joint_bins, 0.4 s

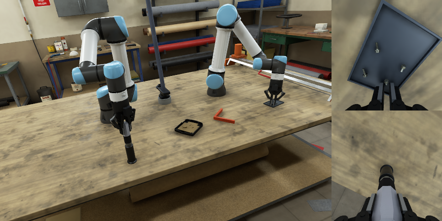R joints -11 6 108 113 90 -40, 577 -381 191, 0 0 -100, -48 88 0, 31. L joints -54 9 134 139 76 -106, 444 614 30, 15 -20 -97, 79 62 0, 8. Camera 1444 -449 684, -85 27 -45, 34 94 -9

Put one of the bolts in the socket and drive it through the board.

128 128 128 128 128 128 64 128 127 128 128 128 128 0
